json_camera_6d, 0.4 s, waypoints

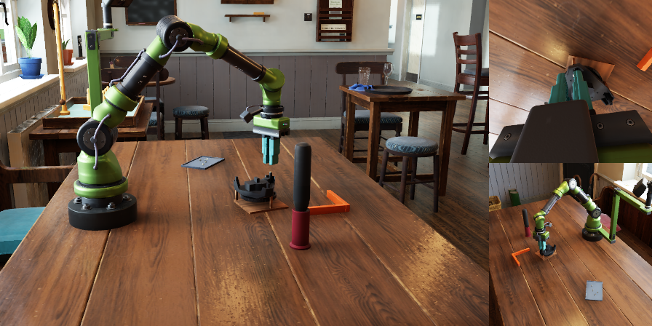R 74 -11 1498, 0 96 26, 73 18 -66, 12. Camera 489, 0 -97 -26
{"arm": {"position": [0.074, -0.011, 1.498], "rotation": [0.682, -0.190, 0.706, 0.731, 0.182, -0.658], "gripper": 0.012}}

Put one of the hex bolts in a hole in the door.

{"arm": {"position": [0.074, -0.009, 1.501], "rotation": [0.155, -0.259, 0.953, 0.988, 0.046, -0.149], "gripper": 0.012}}
